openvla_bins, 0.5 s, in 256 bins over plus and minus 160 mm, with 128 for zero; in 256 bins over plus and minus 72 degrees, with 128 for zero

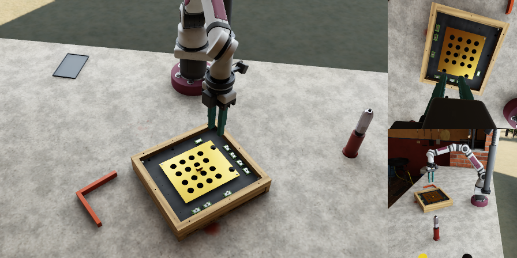R 58 -4 999, -1 70 71, -64 -55 53, 23. Camera 966, 0 -68 -73

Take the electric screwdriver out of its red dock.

207 122 128 125 102 104 100
